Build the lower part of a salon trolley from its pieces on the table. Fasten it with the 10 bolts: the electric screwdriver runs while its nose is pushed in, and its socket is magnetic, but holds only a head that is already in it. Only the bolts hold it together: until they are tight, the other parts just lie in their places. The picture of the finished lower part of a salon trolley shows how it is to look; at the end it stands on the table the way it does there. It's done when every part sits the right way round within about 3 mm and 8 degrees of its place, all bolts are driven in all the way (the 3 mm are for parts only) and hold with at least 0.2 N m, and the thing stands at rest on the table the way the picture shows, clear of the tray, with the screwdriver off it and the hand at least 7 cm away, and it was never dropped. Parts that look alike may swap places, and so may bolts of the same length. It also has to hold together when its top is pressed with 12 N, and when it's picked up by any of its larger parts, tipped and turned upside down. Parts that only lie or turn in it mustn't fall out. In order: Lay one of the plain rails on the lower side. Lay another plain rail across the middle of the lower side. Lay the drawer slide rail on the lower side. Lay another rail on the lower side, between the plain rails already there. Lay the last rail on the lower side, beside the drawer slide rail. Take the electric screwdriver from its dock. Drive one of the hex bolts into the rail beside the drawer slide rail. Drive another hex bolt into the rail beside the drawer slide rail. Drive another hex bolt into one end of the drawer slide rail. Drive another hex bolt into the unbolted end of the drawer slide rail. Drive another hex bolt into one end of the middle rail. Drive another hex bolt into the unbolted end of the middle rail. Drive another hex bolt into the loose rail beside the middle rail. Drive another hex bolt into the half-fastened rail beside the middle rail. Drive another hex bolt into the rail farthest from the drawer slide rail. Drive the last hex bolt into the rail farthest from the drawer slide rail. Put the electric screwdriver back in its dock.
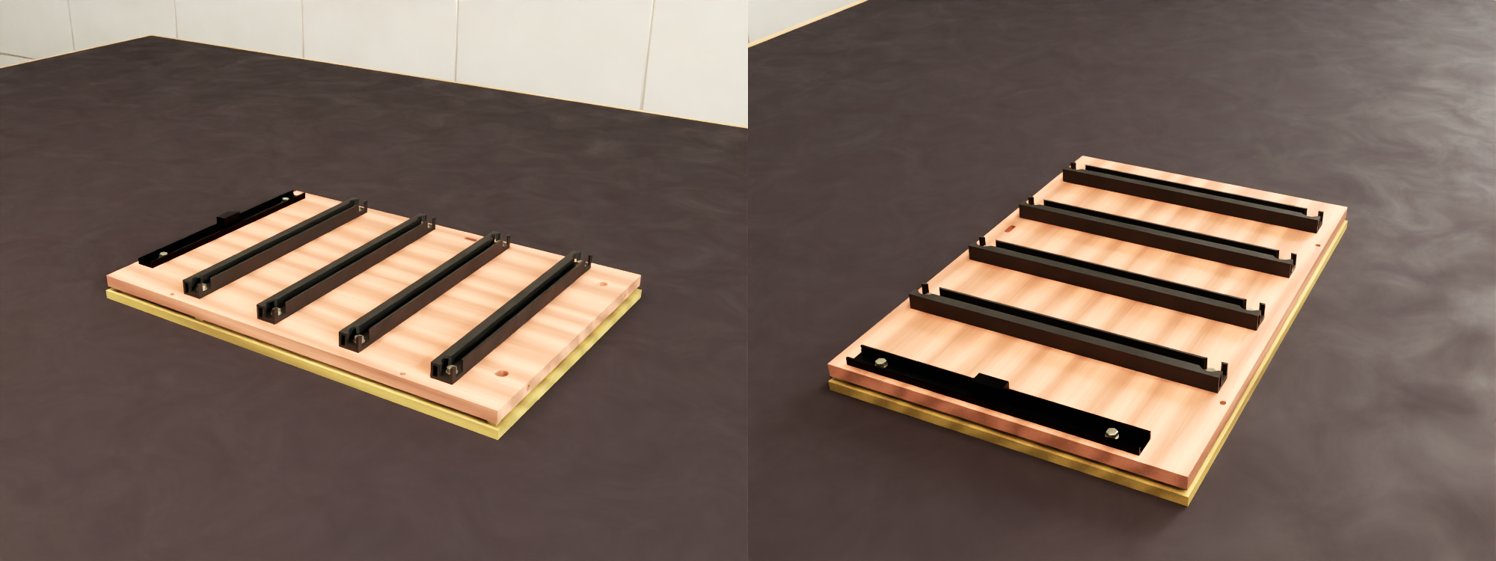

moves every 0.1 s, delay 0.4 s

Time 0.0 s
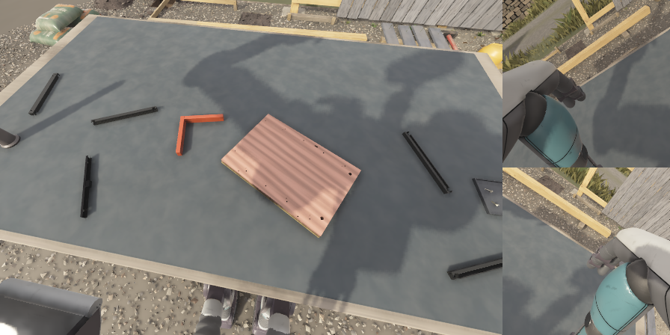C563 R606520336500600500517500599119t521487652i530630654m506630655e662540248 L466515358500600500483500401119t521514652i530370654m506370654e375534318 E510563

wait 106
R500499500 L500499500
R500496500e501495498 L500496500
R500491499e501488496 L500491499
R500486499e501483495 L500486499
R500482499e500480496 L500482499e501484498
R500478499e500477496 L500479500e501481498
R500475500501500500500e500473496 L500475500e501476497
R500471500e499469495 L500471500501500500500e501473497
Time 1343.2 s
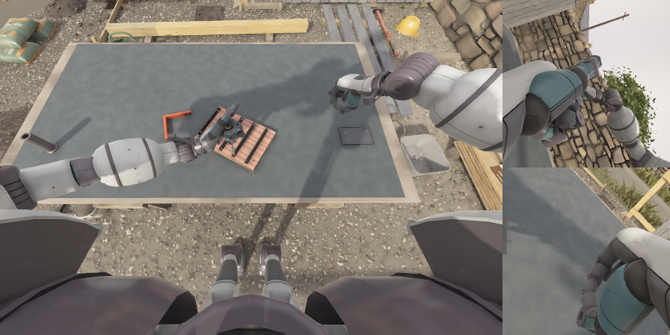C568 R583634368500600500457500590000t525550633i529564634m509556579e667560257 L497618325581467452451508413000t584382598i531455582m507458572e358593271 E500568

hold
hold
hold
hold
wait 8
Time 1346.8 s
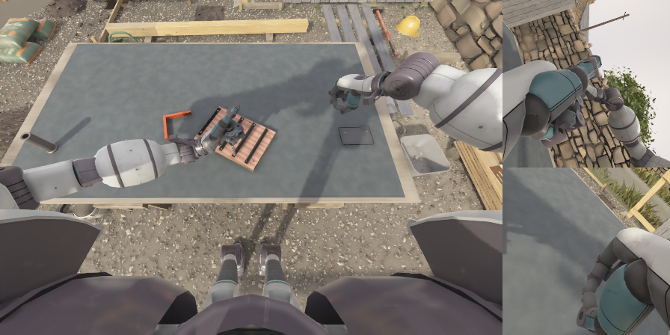C568 R583634368500600500457500590000t525550633i529564634m509556579e667560257 L498619324581467452451508413000t584382598i531455582m507458572e359594271 E500568

L500499500
hold
hold
hold
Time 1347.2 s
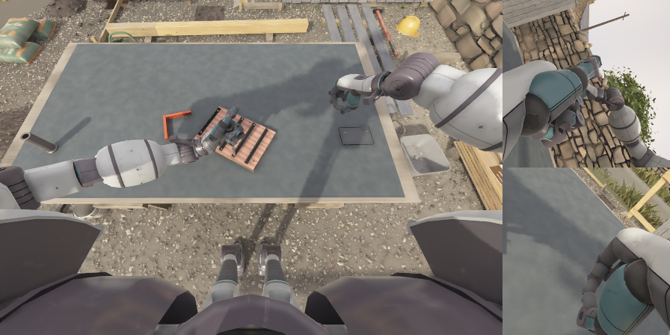C568 R583634368500600500457500590000t525550633i529564634m509556579e667560257 L498620324581467452451508413000t584382598i531455582m507458572e359594271 E500568

hold
hold
L500500500
hold
hold
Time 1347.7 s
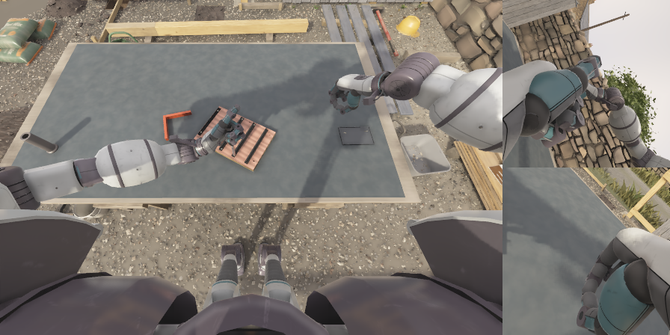C568 R583634368500600500457500590000t525550633i529564634m509556579e667560257 L498620324581467452451508413000t584382598i531455582m507458572e359594271 E500568

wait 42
L499500500
hold
L499500500
hold
L500500501
L501500502
hold
Li501499495
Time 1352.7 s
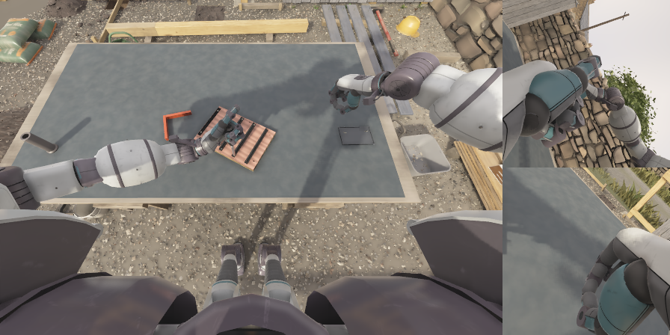C568 R583634368500600500457500590000t525550633i529564634m509556579e667560257 L497620324581467452451508413000t584382598i531455582m507458572e359594271 E500568

L499500500
L498500499
hold
L499499500
L500500501
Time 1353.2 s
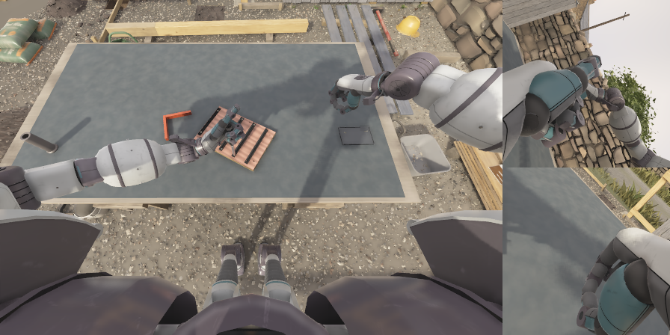C568 R583634368500600500457500590000t525550633i529564634m509556579e667560257 L498620325581467452451507413000t584382598i531456581m507458572e359594271 E500568

hold
L500501501
L501501500
L502501499501500501500
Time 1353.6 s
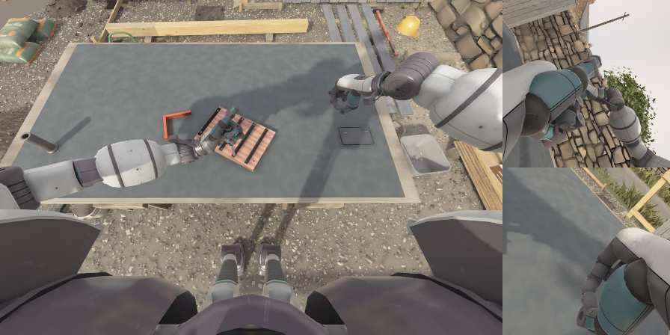C568 R583634368500600500457500590000t525550633i529564634m509556579e667560257 L497620325581467452451508413000t584382598i532456581m507458572e359594271 E500568

hold
L501501499
hold
L500502500
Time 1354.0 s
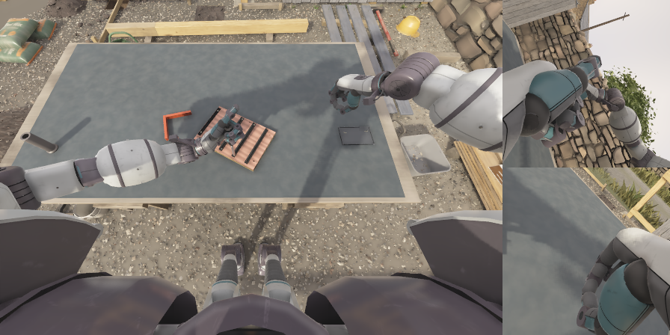C568 R583634368500600500457500590000t525550633i529564634m509556579e667560257 L497621325581467452451507413000t584382598i532456581m507458572e359594271 E500568

L500502500
hold
hold
L500500500
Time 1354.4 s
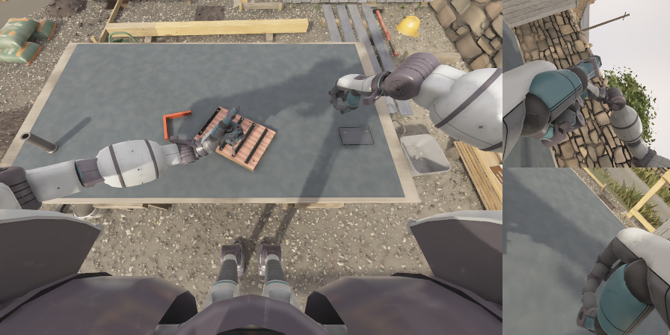C568 R583634368500600500457500590000t525550633i529564634m509556579e667560257 L498621325581467452451508413000t584382598i532456581m507458572e359595271 E500568

hold
hold
hold
hold
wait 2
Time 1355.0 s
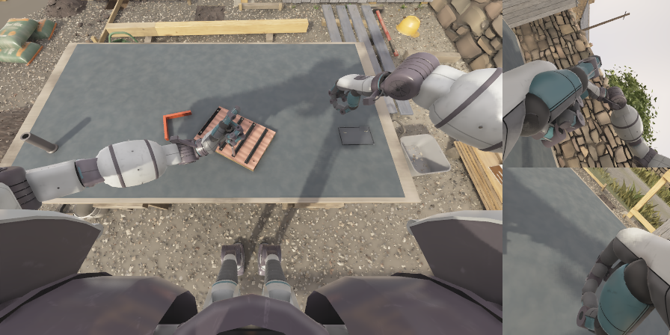C568 R583634368500600500457500590000t525550633i529564634m509556579e667560257 L498622325581468452451508413000t584382598i532456581m507458572e359595271 E500568

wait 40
L500502500
hold
L501503500
L501503500
hold
L500503500
hold
hold
L500502500
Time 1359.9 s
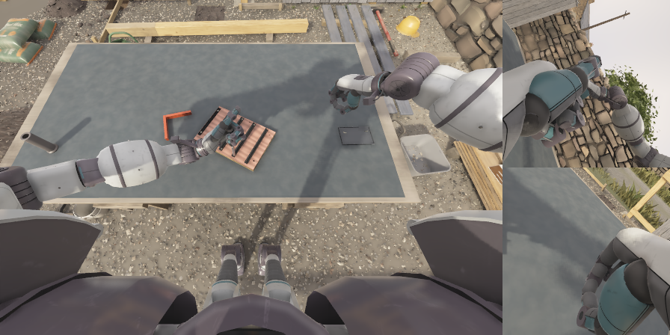C568 R583634368500600500457500590000t525550633i529564634m509556579e667560257 L498622325582469452451508413000t584382598i532456581m507458572e359595271 E500568

hold
hold
hold
L500502500e503507496
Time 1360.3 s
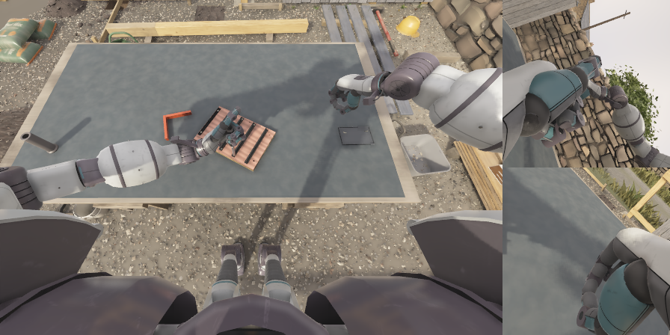C568 R583634368500600500457500590000t525550633i529564634m509556579e667560257 L498622324582469452451508413000t584382598i532456581m507458572e359595271 E500568

L500503500
hold
L500503500
hold
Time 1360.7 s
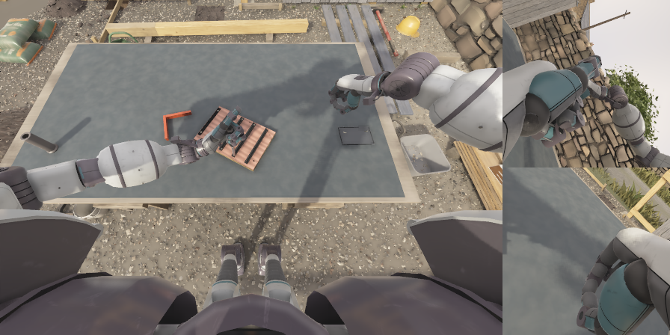C568 R583634368500600500457500590000t525550633i529564634m509556579e667560257 L498622324582469452451508413000t584382598i532456581m507458572e359595271 E500568

L500504500
hold
hold
hold
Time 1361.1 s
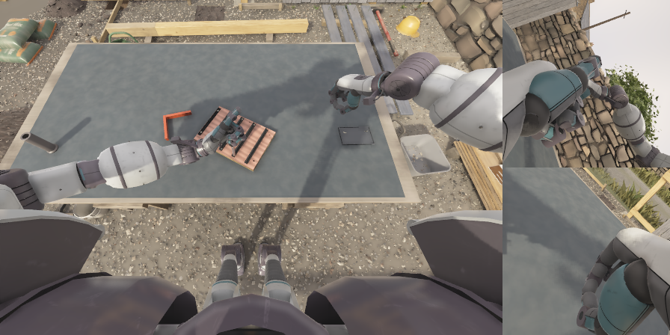C568 R583634368500600500457500590000t525550633i529564634m509556579e667560257 L498623324582469452451508413000t585382598i532456581m507458572e360596270 E500568

L499503501
hold
L500504500
hold
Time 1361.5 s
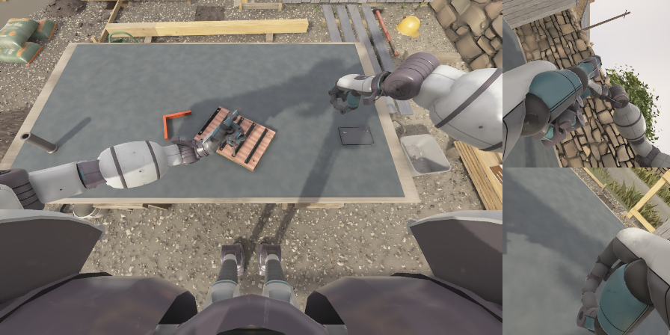C568 R583634368500600500457500590000t525550633i529564634m509556579e667560257 L498623324582470452451508413000t585382598i532456581m507458572e360596270 E500568

hold
hold
hold
hold
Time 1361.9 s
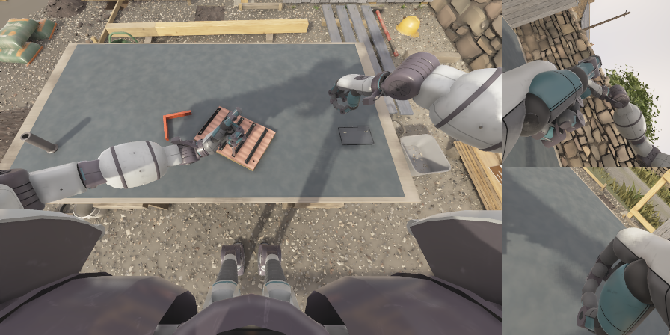C568 R583634368500600500457500590000t525550633i529564634m509556579e667560257 L498624324582470452451508413000t585382598i532456581m507458572e360596270 E500568

L499504500
hold
hold
hold
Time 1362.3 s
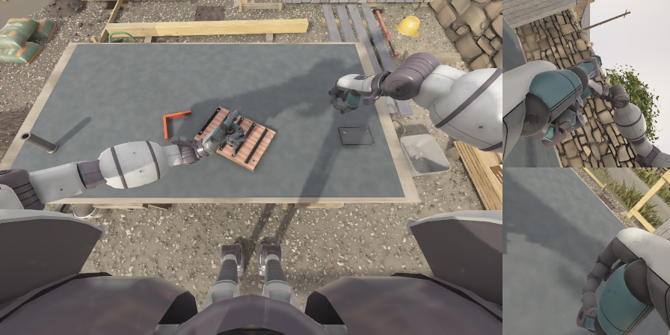C568 R583634368500600500457500590000t525550633i529564634m509556579e667560257 L498624324582470452451508413000t585382598i532456581m507458572e360596270 E500568

hold
hold
hold
L500504501
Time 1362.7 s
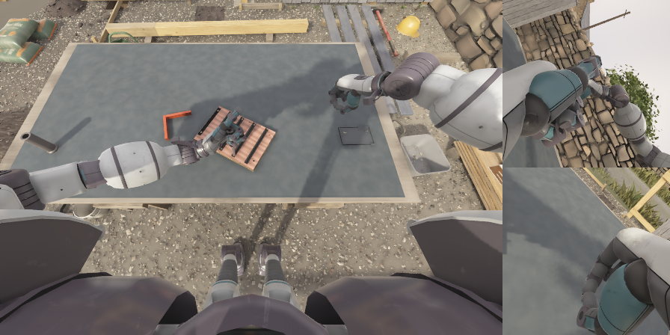C568 R583634368500600500457500590000t525550633i529564634m509556579e667560257 L498624324582470451451508413000t585382598i532456581m507458572e360596270 E500568

hold
hold
hold
hold
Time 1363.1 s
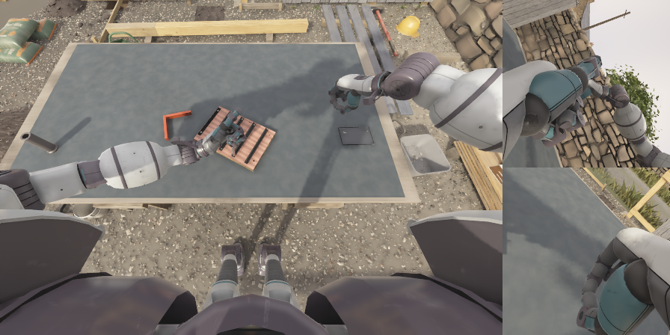C568 R583634368500600500457500590000t525550633i529564634m509556579e667560257 L498624324582470452452508413000t585382598i532455582m507458573e360596270 E500568

hold
hold
hold
hold
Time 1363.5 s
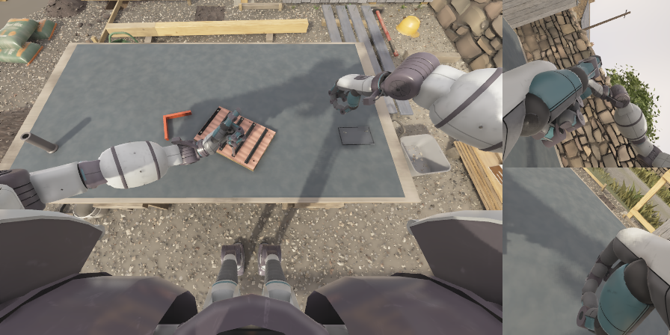C568 R583634368500600500457500590000t525550633i529564634m509556579e667560257 L498624324582470452452508413000t585382598i532456582m507458572e360596270 E500568

hold
hold
hold
hold
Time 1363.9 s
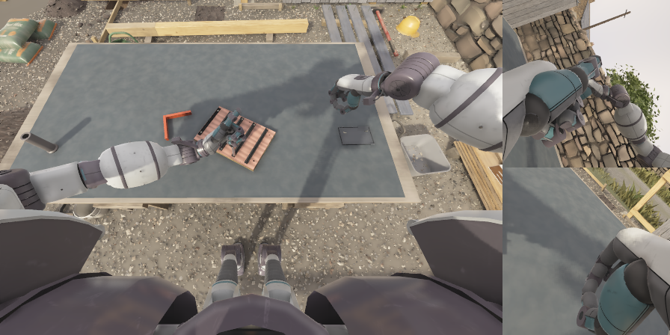C568 R583634368500600500457500590000t525550633i529564634m509556579e667560257 L498624324582470452451508413000t585382598i532456582m507458572e360596270 E500568

hold
hold
hold
L499503500
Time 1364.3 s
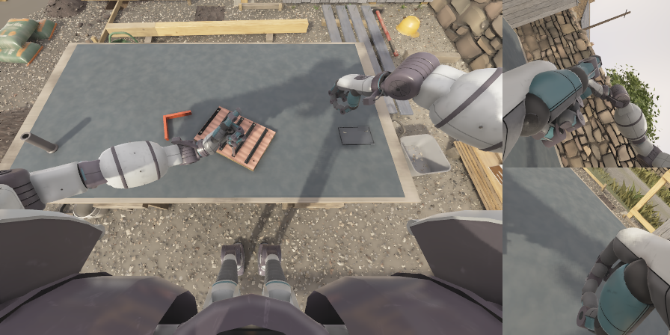C568 R583634368500600500457500590000t525550633i529564634m509556579e667560257 L498624324582470452451508413000t585382598i532456582m507458572e360596270 E500568

L499502500
L499501500
L499500501499499498500
L499499502499497498500
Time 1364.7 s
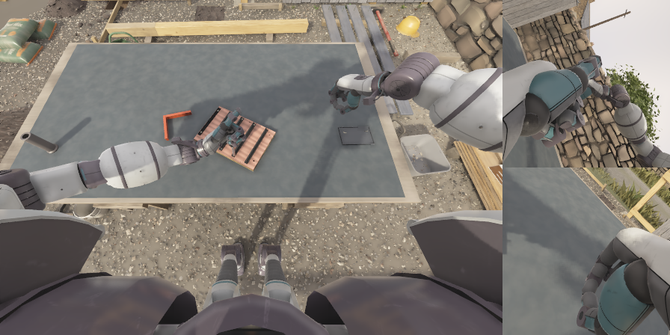C568 R583634368500600500457500590000t525550633i529564634m509556579e667560257 L498624324582470452451508413000t585382598i532456582m507458572e360596270 E500568

L500499503499496498500
L500498503499496499500
L500498503500497499500
L500498502500497499500
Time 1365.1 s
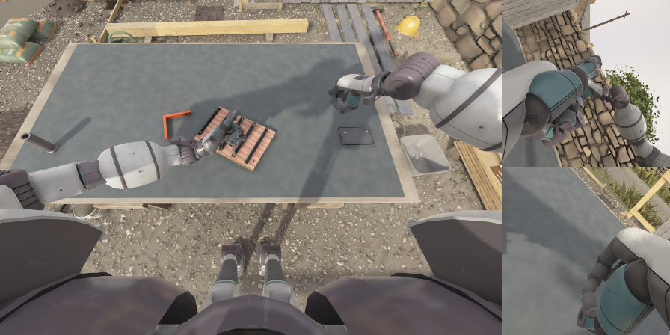C568 R583634368500600500457500590000t525550633i529564634m509556579e667560257 L498623325583469453453508412000t585382598i532456582m507458572e359596269 E500568

L501497501500496499500
L502497500501496500500
L503498500
L503498500501498501500
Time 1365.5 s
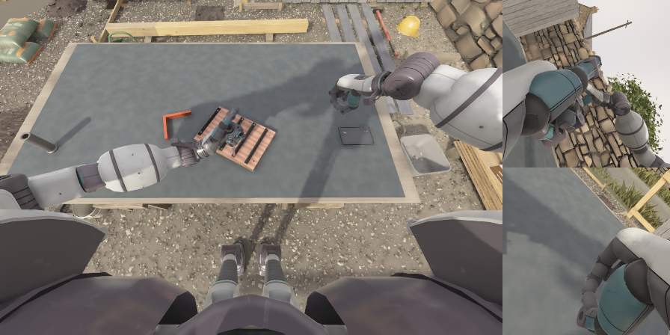C568 R583633368500600500457500590000t525550633i529564634m509556579e667560257 L498622326585468458458507410000t584382598i532456581m507458572e359598267 E500568

L502499501501500501500
L500499500
L498498499501502501500
L498499497501502501500
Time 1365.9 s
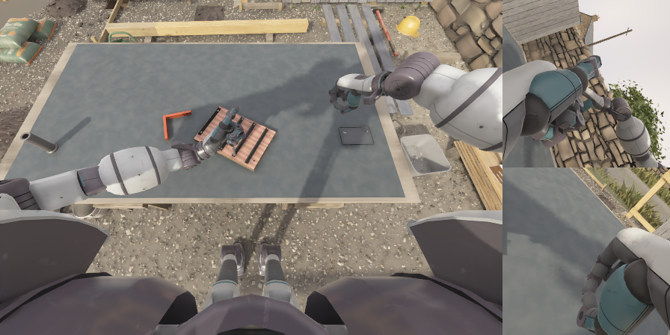C568 R583633368500600500457500590000t525550633i529564634m509556579e667560257 L499622326586467461462508408000t584382598i532456581m507458572e360599265 E500568

L499499498501502501500
hold
hold
L500501499
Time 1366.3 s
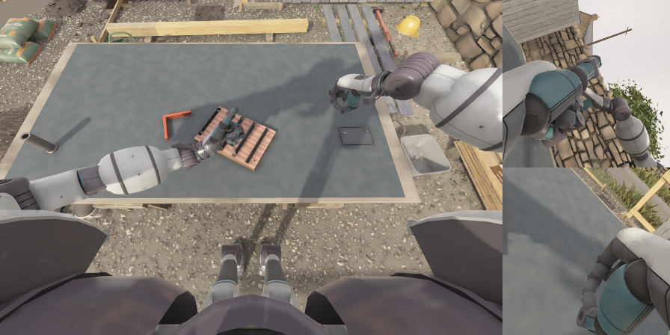C568 R583633368500600500457500590000t525550633i529564634m509556579e667560257 L499621326585467460460508409000t584382598i532456581m507458572e360599265 E500568

hold
hold
hold
hold
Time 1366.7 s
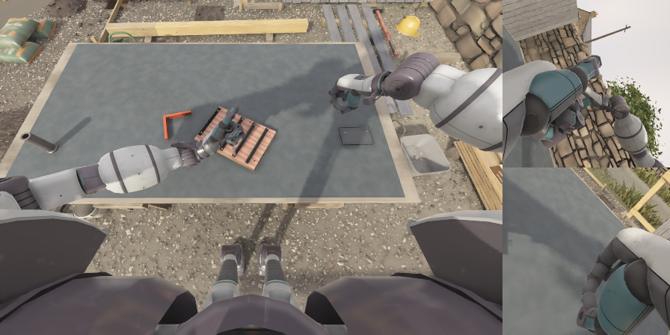C568 R583634368500600500457500590000t525550633i529564634m509556579e667560257 L499621326585467458459508409000t584382598i532456581m507458572e359598266 E500568

hold
hold
hold
hold
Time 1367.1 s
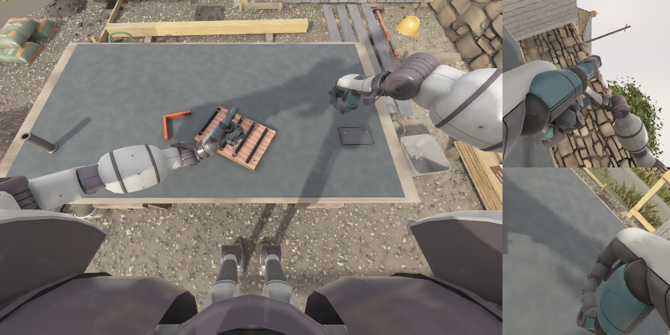C568 R583634368500600500457500590000t525550633i529564634m509556579e667560257 L499621326585467458459509409000t584382598i532456581m507458572e359598266 E500568

hold
hold
hold
hold
